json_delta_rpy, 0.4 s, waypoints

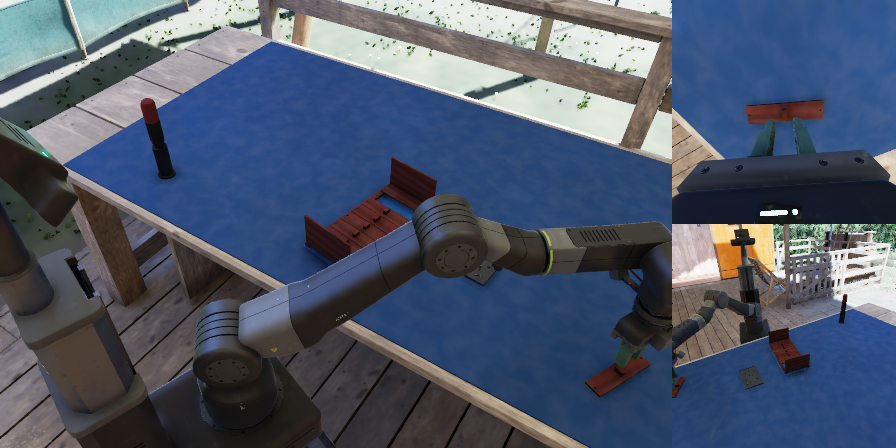R 645 -440 62, -1 -1 -100, 99 -14 -1, 26. Base. Camera -134 -589 958, 44 59 -68, 79 -61 -2

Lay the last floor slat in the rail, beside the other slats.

{"arm": {"position": {"x": 0.9, "y": -0.2, "z": -42.4}}, "base": {"forward": 0.0, "left": -0.2, "turn_left": 0.0}}
